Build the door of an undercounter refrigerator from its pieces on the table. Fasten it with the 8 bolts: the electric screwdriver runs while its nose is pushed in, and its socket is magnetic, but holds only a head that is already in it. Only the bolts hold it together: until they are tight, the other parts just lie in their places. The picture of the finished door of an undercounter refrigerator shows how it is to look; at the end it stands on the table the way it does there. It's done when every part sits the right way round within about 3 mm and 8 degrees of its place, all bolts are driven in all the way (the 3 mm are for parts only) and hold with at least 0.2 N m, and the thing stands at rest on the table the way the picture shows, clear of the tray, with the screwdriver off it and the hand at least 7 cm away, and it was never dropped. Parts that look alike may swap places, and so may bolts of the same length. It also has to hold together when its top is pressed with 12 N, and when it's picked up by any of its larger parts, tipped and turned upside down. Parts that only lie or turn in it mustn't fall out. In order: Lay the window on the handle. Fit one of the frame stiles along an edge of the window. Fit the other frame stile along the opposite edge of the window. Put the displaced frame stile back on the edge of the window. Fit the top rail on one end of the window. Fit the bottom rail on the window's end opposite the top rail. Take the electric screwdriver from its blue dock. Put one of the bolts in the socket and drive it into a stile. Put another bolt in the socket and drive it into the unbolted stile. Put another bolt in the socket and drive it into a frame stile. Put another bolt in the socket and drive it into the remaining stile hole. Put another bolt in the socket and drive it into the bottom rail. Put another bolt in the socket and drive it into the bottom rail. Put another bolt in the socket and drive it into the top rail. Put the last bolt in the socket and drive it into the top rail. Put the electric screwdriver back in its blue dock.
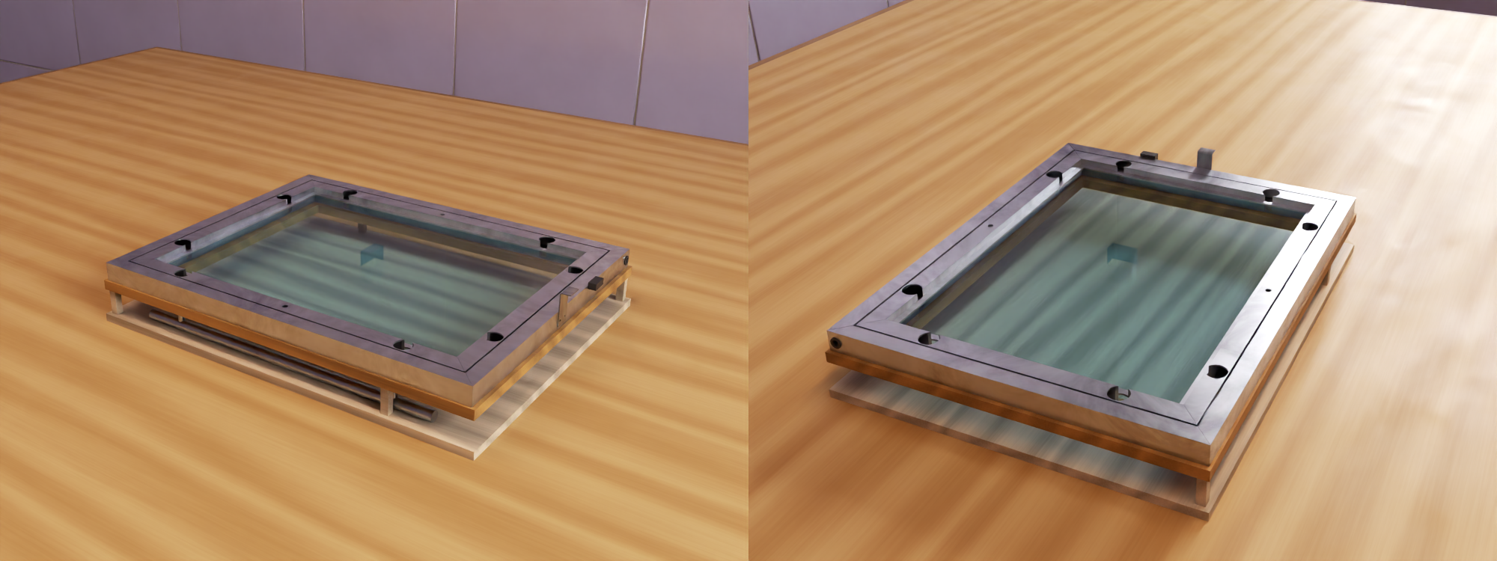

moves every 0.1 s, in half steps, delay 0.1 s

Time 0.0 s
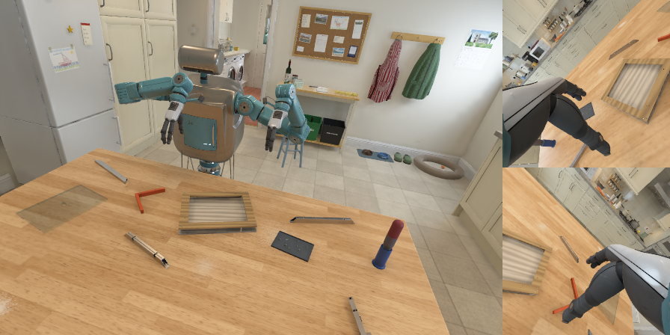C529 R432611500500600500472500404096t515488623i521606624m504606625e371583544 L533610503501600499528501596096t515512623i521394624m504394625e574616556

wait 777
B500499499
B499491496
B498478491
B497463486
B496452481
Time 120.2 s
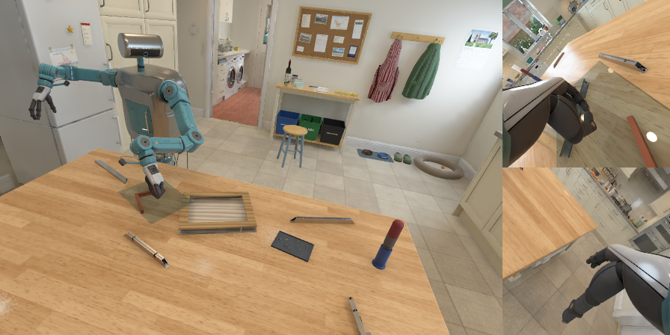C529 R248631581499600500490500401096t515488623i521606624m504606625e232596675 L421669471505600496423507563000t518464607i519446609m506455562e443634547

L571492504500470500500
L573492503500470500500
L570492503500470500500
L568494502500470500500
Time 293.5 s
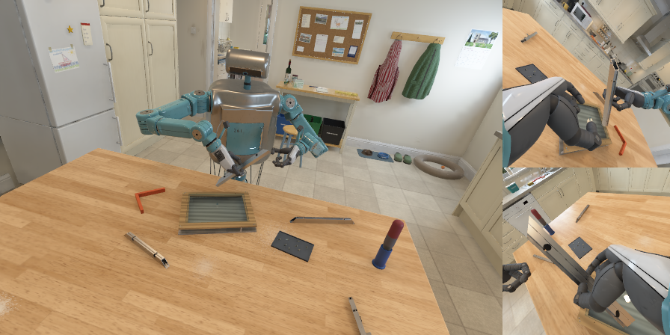C529 R503633477566563541521538410010t517529607i518563609m506545563e403603516 L536627502403523497492476597028t516483607i516424608m507456574e616643583

R480532453480492531500 L550498506493510465500
R480534453482494530500 L550498504493510465500
R482534453482494530500 L548500504493512465500
R482536453480492531500e529486484 L548500504493512465500
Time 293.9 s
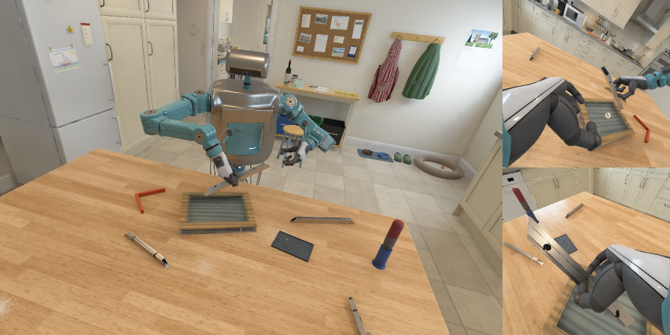C529 R498642466545582534518529406010t517529607i518563609m506545563e409602512 L549628503413550503494484599028t516483607i516424608m507456574e622634582

R480536455480492531500 L548498504493510465500
R481536457480494531500 L546498507493510465500
R481538459480494531500 L545500509493510465500
R483536459480492531500 L544500507493510467500
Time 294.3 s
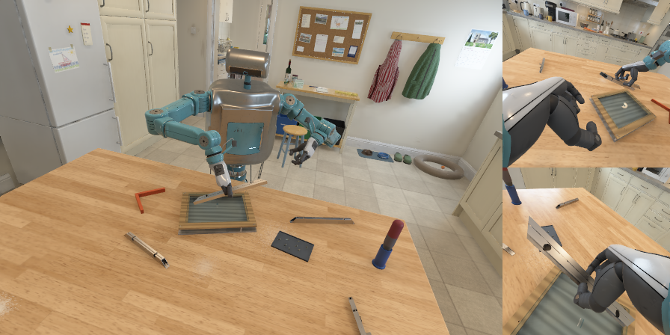C529 R493650457526593525518520404010t517529607i518563609m506545563e415600509 L558629505427568505498490599028t516483607i516424608m507456574e627626582

R483538459482492530500 L544500507493510465500
R483538459482494530500t499506495 L544502507493512465500
R484538460481494528500 L544502507493512465500
R486540470484494522500 L546504505493510465500
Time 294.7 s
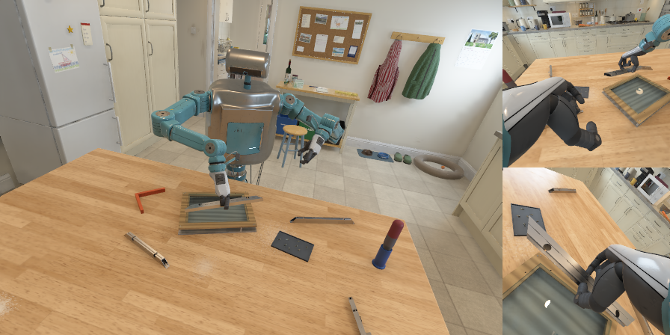C529 R488659447501599511520511403010t517529607i518563609m506545563e422601507 L570630506450586506505496600028t516483607i516424608m507456574e629621583

R487542478489496517500 L544504505493510465500
R493540487494498509500 L544502505493510465500
R496532493497498505500 L546500505491510465500
R498524498 L544500507493510467500
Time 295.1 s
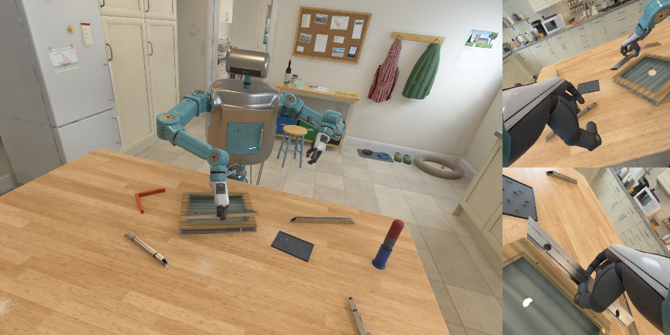C529 R486667443493600506522507403010t517529607i518563609m506545563e425604506 L581631507474596503512500599028t516483607i516424608m507456574e631616584

R500516500 L540500508493510467500
L536502507494510469500
R500502500 L532504506495508475500
L523502503496504482500
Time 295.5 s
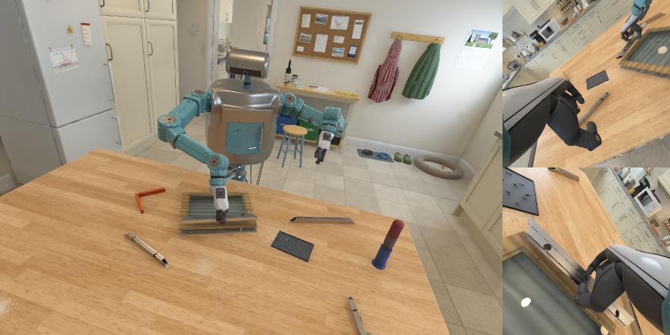C529 R486669443492600506522507403010t517529607i518563609m506545563e425605506 L590631509496600500518501598028t516483607i516424608m507456574e633613586

L515502503498502488500
hold
hold
hold
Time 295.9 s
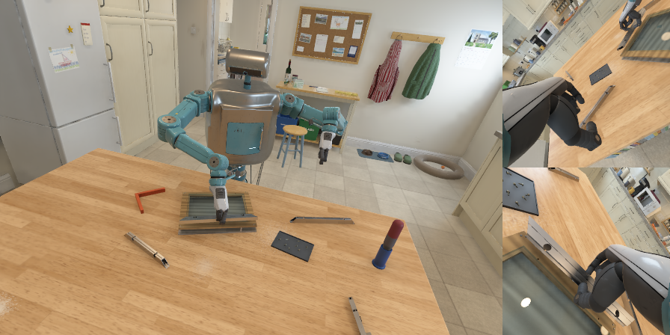C529 R486669443492600506522507403010t517529607i518563609m506545563e425605506 L593632509501600499519501598028t516483607i516424608m507456574e633613587

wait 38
R500502500
R500508500498502500500
R500514500498504498500
R500522502497506496500
R498524502495506497500
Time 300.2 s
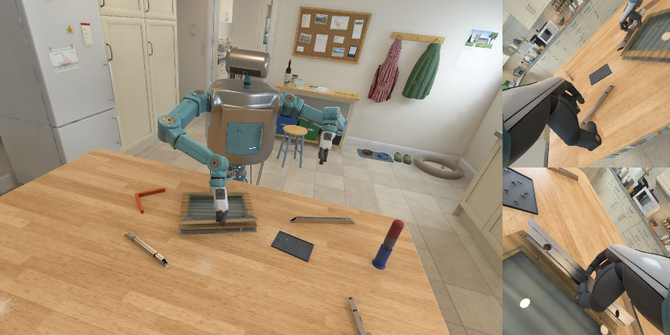C529 R486672443493600505520506402010t517529607i518563609m506545563e425607506 L593632509501600499519501598028t516483607i516424608m507456574e633613587

R498522502498504498500
R498518502
R499512506
R498506509502500500500
